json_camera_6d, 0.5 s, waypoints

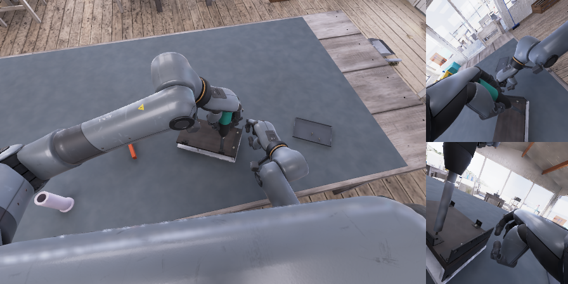R 131 -27 717, -30 5 95, -6 -100 4, 3, tips 17 33 107, 25 60 109, 6 44 75, -13 40 67. L 31 -50 546, 1 46 89, -93 34 -16, 25, tips 16 -27 123, 25 -68 125, 6 -69 124, -14 -61 121. Base. Camera 690, 0 -46 -89
{"right": {"position": [0.131, -0.027, 0.717], "rotation": [-0.951, 0.043, -0.305, -0.056, -0.998, 0.036], "gripper": 0.003, "thumb": [0.017, 0.033, 0.107], "index": [0.025, 0.060, 0.109], "middle": [0.006, 0.044, 0.075], "ring": [-0.013, 0.040, 0.067]}, "left": {"position": [0.031, -0.050, 0.546], "rotation": [0.375, 0.820, -0.432, -0.927, 0.338, -0.163], "gripper": 0.025, "thumb": [0.016, -0.027, 0.123], "index": [0.025, -0.068, 0.125], "middle": [0.006, -0.069, 0.124], "ring": [-0.014, -0.061, 0.121]}, "base": [0.000, 0.000, 0.000]}

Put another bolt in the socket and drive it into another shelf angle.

{"right": {"position": [0.130, -0.028, 0.717], "rotation": [-0.951, 0.039, -0.307, -0.055, -0.997, 0.045], "gripper": 0.003, "thumb": [0.017, 0.033, 0.107], "index": [0.025, 0.060, 0.108], "middle": [0.006, 0.044, 0.075], "ring": [-0.013, 0.040, 0.067]}, "left": {"position": [0.031, -0.050, 0.545], "rotation": [0.367, 0.824, -0.432, -0.930, 0.332, -0.158], "gripper": 0.010, "thumb": [0.022, -0.065, 0.107], "index": [0.024, -0.044, 0.116], "middle": [0.005, -0.053, 0.118], "ring": [-0.014, -0.061, 0.121]}, "base": [0.000, 0.000, 0.000]}
